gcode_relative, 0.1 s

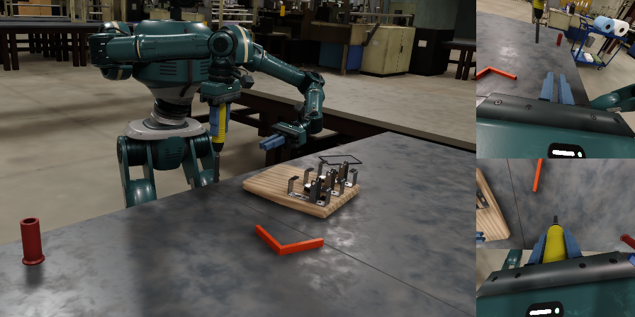R 547 -85 1048, -1 0 -100, 50 -87 0, 32. L 419 140 943, 17 -96 -23, -99 -17 0, 10. Base. Camera 1526 -583 1353, -82 47 -33, 48 88 5

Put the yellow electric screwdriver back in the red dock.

T1 G91 G1 X0.0 Y0.0 Z0.0 A0.0 B0.0 C0.0 S0.1
